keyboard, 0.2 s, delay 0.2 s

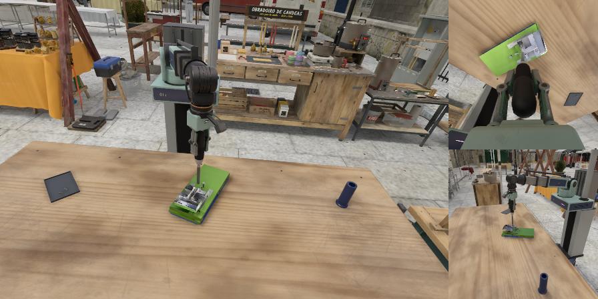R -48 429 616, -2 100 -2, -73 -3 -68, 32. Base. Camera 686, 4 57 82, 100 -8 0

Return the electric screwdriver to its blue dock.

> d43 r19 w3 x32
